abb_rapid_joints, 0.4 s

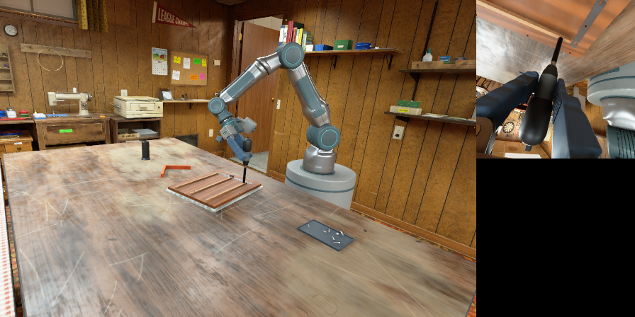R joints 30 27 107 29 81 -151, 432 -94 909, -19 66 -73, -96 -29 -2, 31. Torso joints 54. Base. Camera 1193 682 1213, -64 -71 -28, -75 66 7
MoveAbsJ [29.9,26.9,107.4,29.0,80.8,-151.1], vmax, fine, tool0;
g_MoveTo 30.7;
Set_torso [54.2];
Set_base [0.0,0.0,0.0];

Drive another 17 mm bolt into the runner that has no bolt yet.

MoveAbsJ [29.8,27.0,107.6,29.1,80.4,-151.3], vmax, fine, tool0;
g_MoveTo 21.4;
